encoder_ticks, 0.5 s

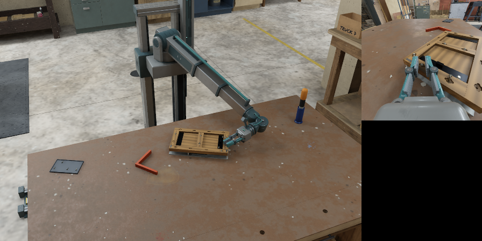R joints -24 71 184 184 -77 -98 -69, 809 102 59, 21 -97 -16, -98 -21 1, 16. Torso joints 640. Base. Camera 2134 -567 1209, -79 25 -56, 31 95 -2
1772,2851,184,184,1172,929,1261,16,640,0,0,2048

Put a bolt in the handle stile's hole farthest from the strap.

1772,2862,182,182,1170,928,1249,13,640,0,0,2048
